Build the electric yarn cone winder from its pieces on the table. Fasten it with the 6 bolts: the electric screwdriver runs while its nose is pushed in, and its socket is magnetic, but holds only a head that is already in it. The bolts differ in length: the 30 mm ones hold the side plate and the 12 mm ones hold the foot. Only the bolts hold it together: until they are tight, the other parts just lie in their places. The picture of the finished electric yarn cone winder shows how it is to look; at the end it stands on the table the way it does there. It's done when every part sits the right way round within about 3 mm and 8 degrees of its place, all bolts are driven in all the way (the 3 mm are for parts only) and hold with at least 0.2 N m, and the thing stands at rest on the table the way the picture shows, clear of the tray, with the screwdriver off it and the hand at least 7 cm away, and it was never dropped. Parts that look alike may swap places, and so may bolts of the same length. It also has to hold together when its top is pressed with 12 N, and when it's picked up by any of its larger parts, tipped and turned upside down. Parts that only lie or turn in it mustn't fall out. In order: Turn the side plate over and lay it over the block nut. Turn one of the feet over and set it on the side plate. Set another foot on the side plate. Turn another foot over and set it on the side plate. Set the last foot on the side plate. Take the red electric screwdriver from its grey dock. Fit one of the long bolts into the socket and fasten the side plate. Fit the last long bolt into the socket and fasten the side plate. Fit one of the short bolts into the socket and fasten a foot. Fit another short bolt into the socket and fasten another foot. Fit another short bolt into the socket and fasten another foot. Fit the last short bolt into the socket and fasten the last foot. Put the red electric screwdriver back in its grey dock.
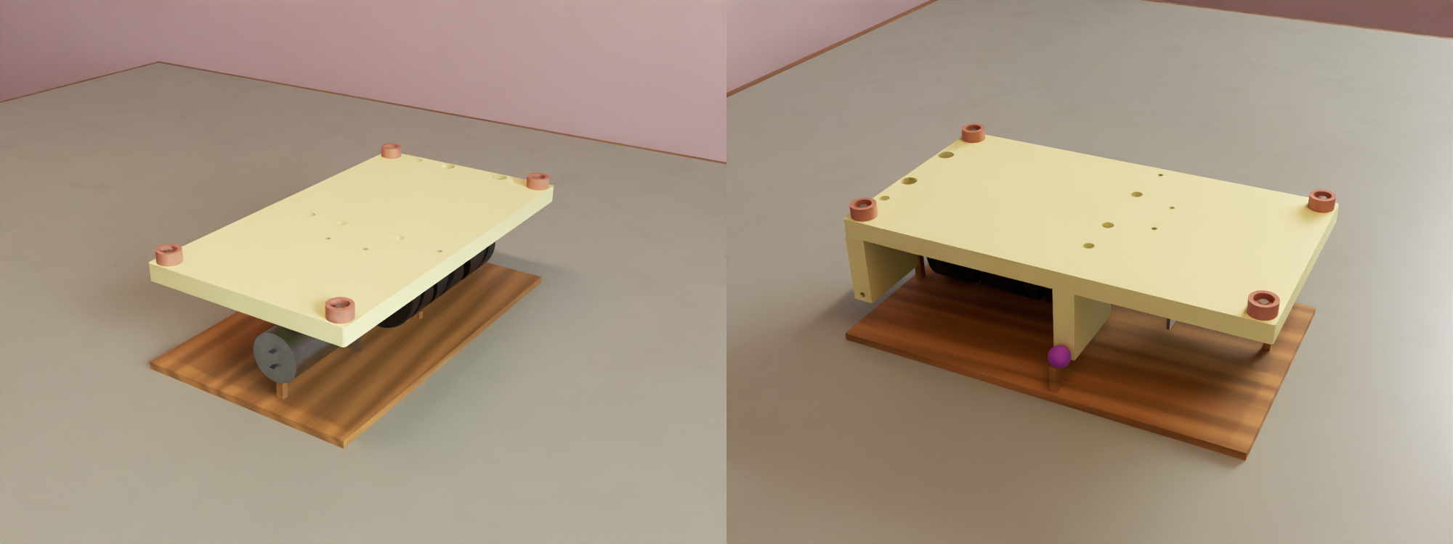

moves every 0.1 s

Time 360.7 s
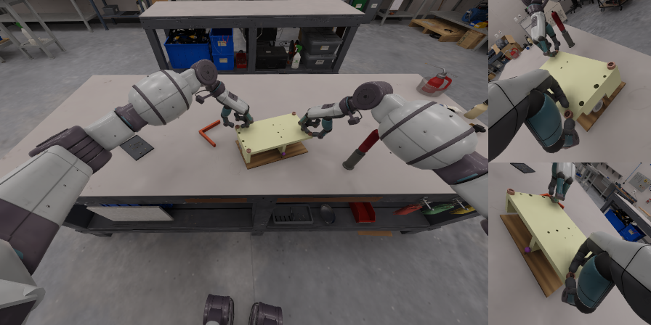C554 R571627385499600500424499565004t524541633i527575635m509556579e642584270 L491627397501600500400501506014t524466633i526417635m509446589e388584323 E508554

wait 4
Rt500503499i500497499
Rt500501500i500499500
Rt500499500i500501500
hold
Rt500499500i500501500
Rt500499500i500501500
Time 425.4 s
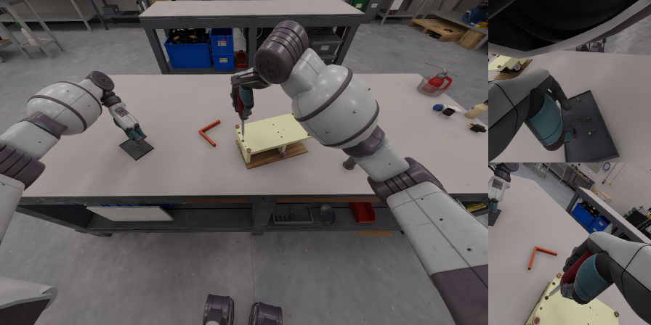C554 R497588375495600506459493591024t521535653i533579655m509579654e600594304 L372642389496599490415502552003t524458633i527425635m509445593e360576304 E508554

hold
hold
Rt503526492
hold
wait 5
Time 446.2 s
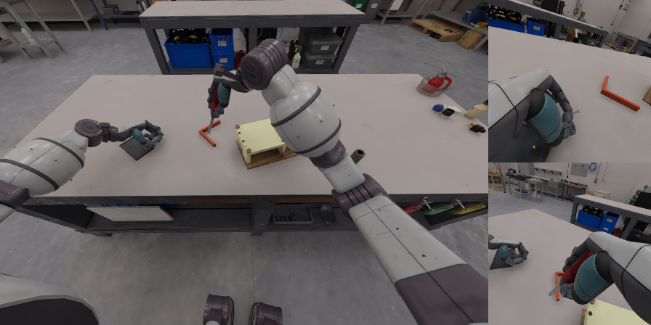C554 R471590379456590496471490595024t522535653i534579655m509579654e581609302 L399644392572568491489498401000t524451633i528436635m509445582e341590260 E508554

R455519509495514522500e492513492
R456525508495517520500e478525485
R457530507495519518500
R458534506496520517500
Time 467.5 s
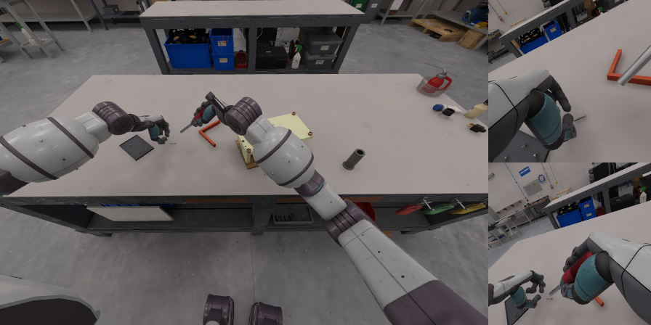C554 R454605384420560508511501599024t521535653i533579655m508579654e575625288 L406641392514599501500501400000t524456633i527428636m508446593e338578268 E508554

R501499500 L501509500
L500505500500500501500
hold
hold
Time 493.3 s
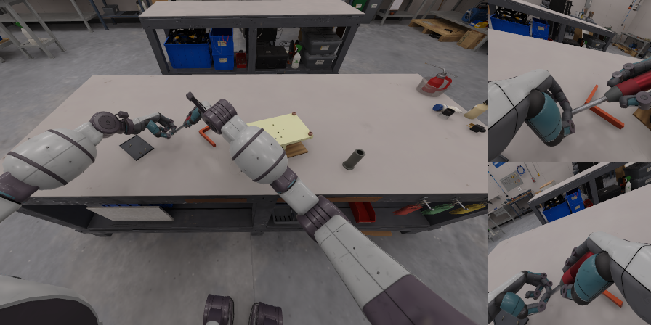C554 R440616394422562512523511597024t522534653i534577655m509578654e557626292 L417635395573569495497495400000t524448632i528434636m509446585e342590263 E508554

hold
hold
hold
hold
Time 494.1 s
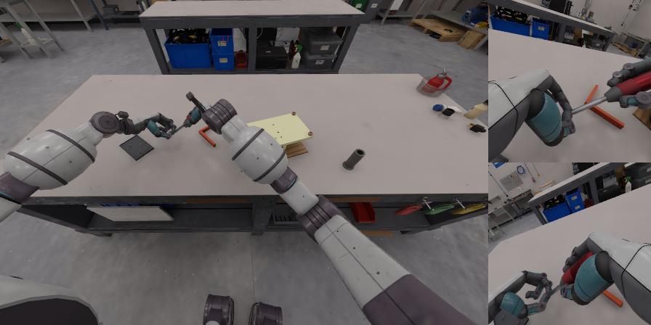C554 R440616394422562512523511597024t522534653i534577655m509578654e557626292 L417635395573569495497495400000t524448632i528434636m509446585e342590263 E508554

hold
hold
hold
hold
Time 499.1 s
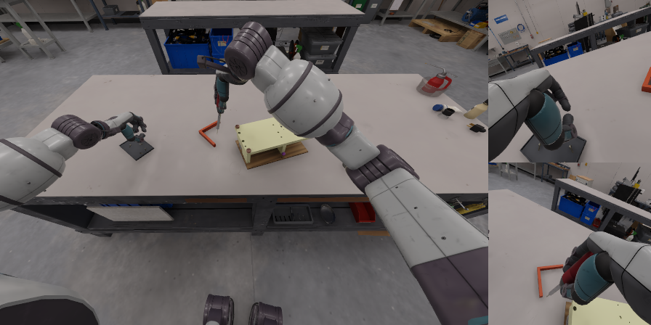C554 R479589385478598501481495598024t522534653i534578655m509578654e588590312 L383633391522594524515521403001t524457632i527426635m509446591e333580245 E508554

R536484504508481486500 L461514497482482508500
R532491504507483487500 L465516498483484507500
R522503502504489491500 L475516499488489506500
R509509501502495496500 L487515500
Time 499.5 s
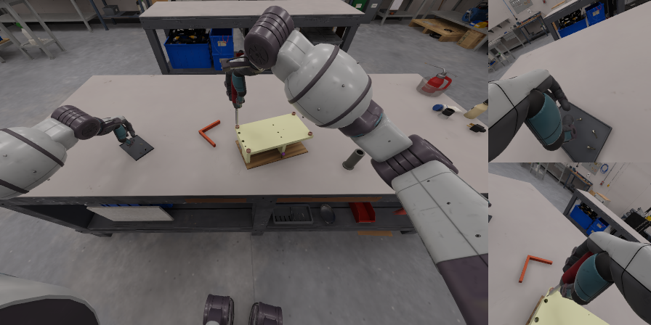C554 R493585387495600507459491591024t522534653i534578655m509578654e599582311 L368639389511599507535503406001t524458633i527426635m509446593e334580251 E508554

R501510500500499500500 L496512499
L499505500499499501500
hold
L500500500
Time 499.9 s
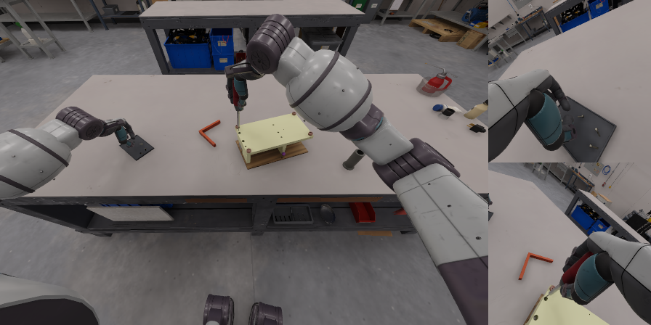C554 R493588387495600507458491590024t522534653i534578655m509578654e600583310 L367642389509599506536502407001t524458633i527426635m509446593e335582252 E508554

L500501499
hold
hold
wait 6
Rt503528491
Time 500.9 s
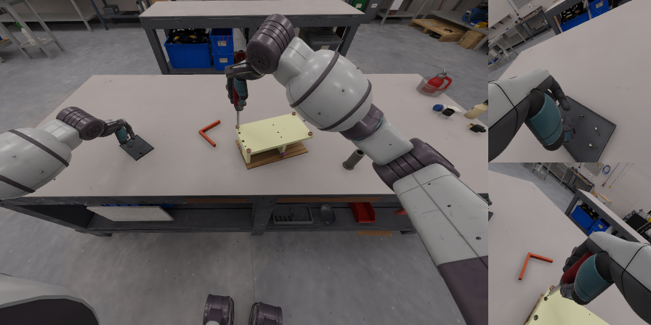C554 R493588387495600507458491590024t522534653i534578655m509578654e600583310 L367642389509599505536502407001t524458633i527426635m509446593e335582252 E508554

hold
hold
hold
hold
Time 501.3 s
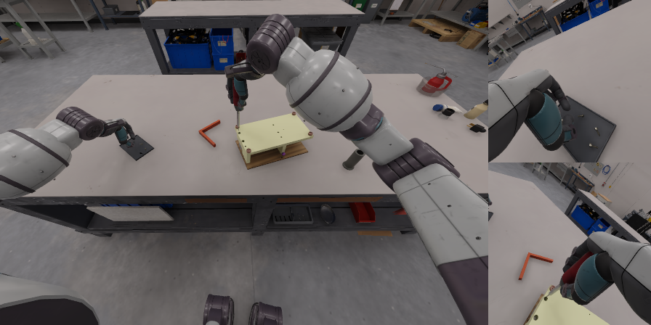C554 R493588387495600507458491590024t522534653i534578655m509578654e600583310 L367642389509599505536502407001t524458633i527426635m509446593e335582252 E508554

hold
hold
hold
hold
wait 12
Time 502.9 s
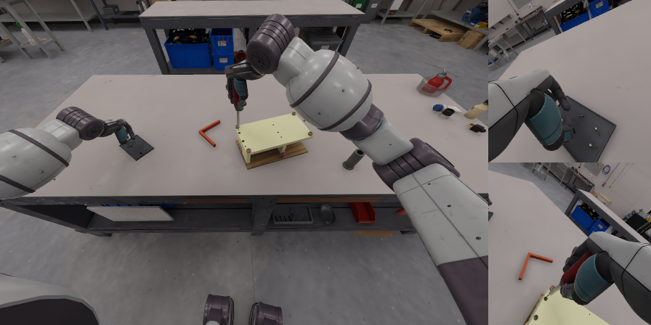C554 R493588387495600507458491590024t522534653i534578655m509578654e600583310 L367642389509599505536502407001t524458633i527426635m509446593e335582252 E508554

hold
hold
hold
hold
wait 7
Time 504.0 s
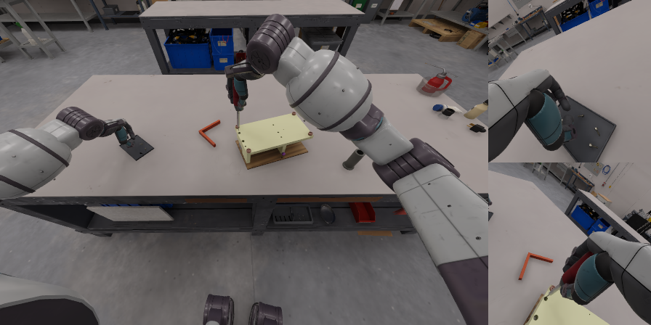C554 R493588387495600507458491590024t522534653i534578655m509578654e600583310 L367642389509599505536502407001t524458633i527426635m509446593e335582252 E508554

Rt503529491
hold
hold
hold
hold
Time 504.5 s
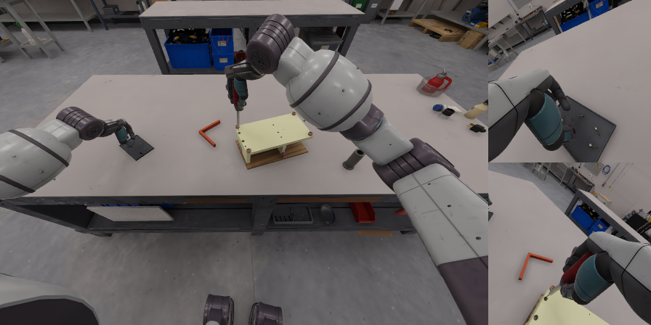C554 R493588387495600507458491590024t522534653i534578655m509578654e600583310 L367642389509599505536502407001t524458633i527426635m509446593e335582252 E508554

hold
hold
R500501500 L502503501
R501504501499500499500 L504508502
R501508501 L507514503
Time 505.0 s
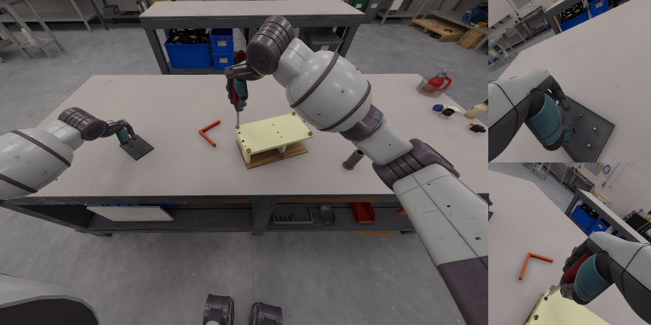C554 R493589387496600507458492590024t522534653i534578655m509578654e600583310 L368644389509599505536502407001t524458633i527426635m509446593e335583253 E508554

R501509501499500499500 L508516504
R500509499 L506516502
R501507499 L503513500
R500505499 L501507500
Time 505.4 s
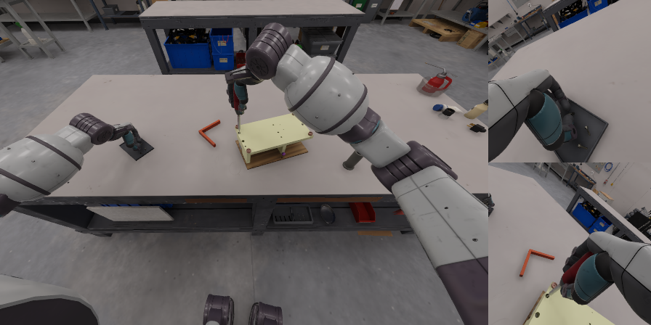C554 R493593387496600506458493590024t522534653i534578655m509579654e600585309 L370650390509599505536501407001t524458633i527426635m509446593e338588253 E508554

R501504499
R500504499
R500505500 Lt501500500
R500504500
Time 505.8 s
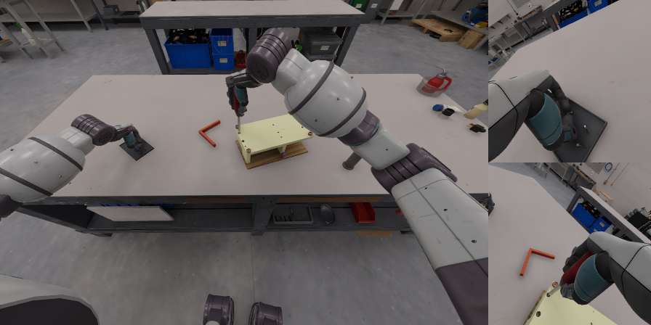C554 R493595387496600506458493590024t521534653i534578655m509578654e600586309 L371650391509599505536502407001t524457633i527426635m509446593e338589253 E508554

R500505500 Lt501500501
R500505500 Li500501500
hold
hold
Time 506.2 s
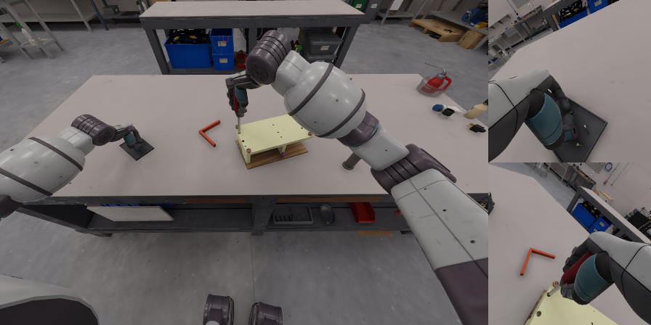C554 R493596387496600506458493590024t521534653i534578655m509579654e600587308 L371650391509599505536502407001t524457633i527426635m509446593e338589254 E508554

Lt500501500
hold
Lt499501500
R500497500 Li500499500
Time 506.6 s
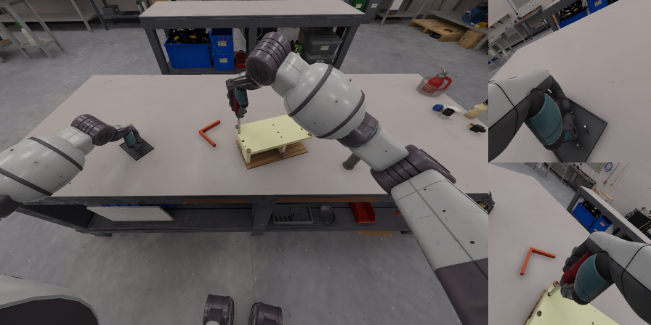C554 R493596387496600506458493590024t521534653i534578655m509579654e600587308 L371650390509599505536502407001t524457633i527426635m509446593e338589253 E508554

R500495500
R500494500
Lt500501501
hold
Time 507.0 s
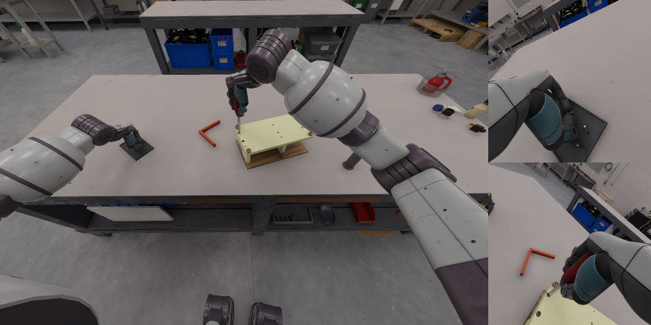C554 R493595387496600506458493590024t521534653i534578655m509579654e600586308 L371650390509599505536502407001t524457633i527426635m509446593e338589253 E508554

hold
hold
hold
hold
hold
hold
Lt500501501
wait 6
Ri497486496
hold
hold
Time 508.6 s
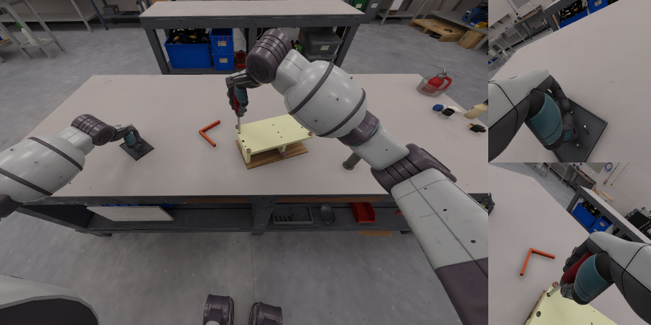C554 R493595387496600506458493590024t521534653i533579655m509579654e600586308 L371650390509599505536502407001t524457633i527426635m509446593e338589253 E508554

hold
hold
hold
hold
hold
Lt500502502
hold
hold
hold
hold
Lt500502501
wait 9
Lt500502500
hold
hold
R500501500
R500504500 Lt500501501
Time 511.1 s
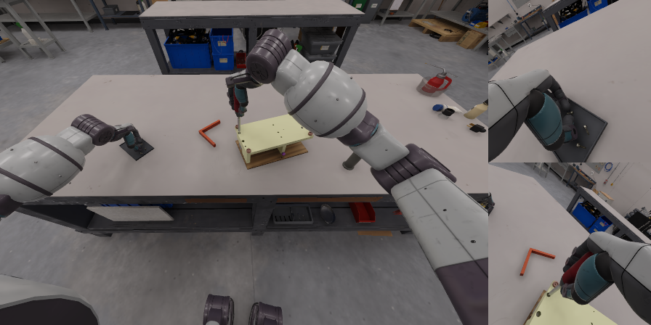C554 R493595387496600506458493590024t521534653i533579655m509579654e600586308 L371650390509599505536502407002t524458633i527426635m509446593e338589253 E508554

R500508500
R500509500
R500510499
R500509500
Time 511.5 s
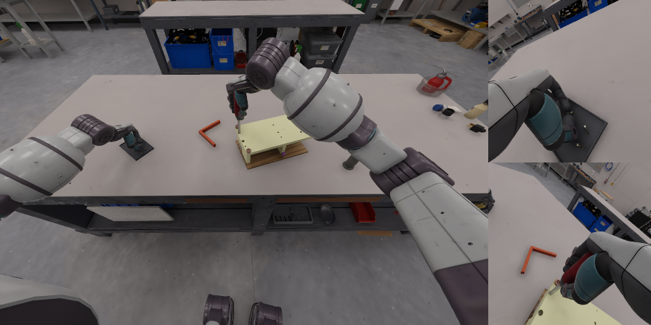C554 R493599387496600506458493590024t522535653i533579655m509579654e600588307 L371650390509599505536502407002t524458633i527426635m509446593e338589253 E508554

R500509500
R500509500
R500510500i498486495 Lt500500501
hold
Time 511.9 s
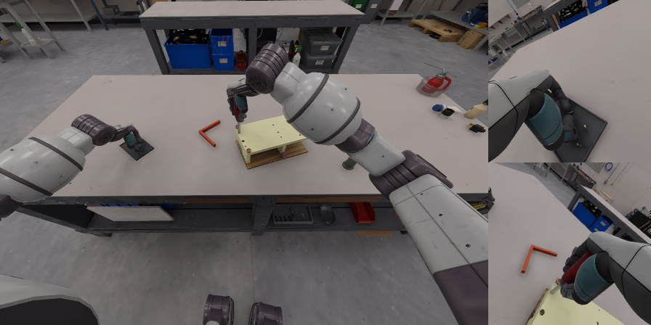C554 R493602387496600506458493590024t521534653i533578655m509579654e600590307 L371650391509599505536502407002t524458633i527426635m509446593e338589254 E508554

R501507500
Ri498486496
R500507500
R500508501
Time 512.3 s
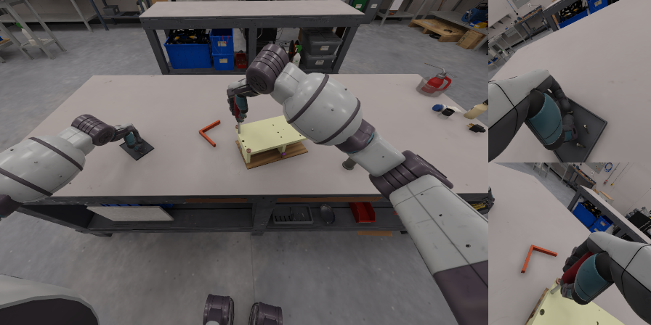C554 R493602387496600507458492590023t521535653i534578655m509579654e600590307 L371650391509599505536502407001t524458633i527426635m509446593e338589254 E508554

R500507501
hold
hold
R500506500
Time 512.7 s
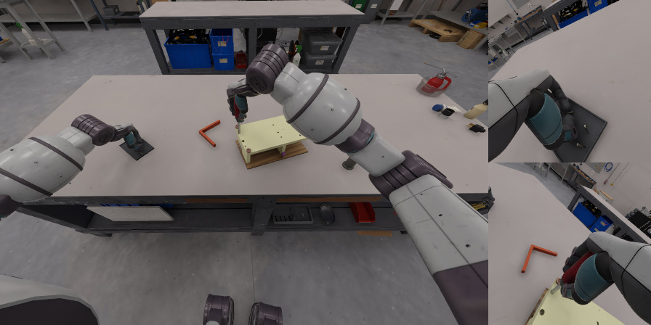C554 R493602387496600506458493590023t521535653i534578655m509579654e600590307 L371650391509599505536502407001t524458634i527426635m509446593e338589254 E508554

hold
Lt499500500
hold
hold
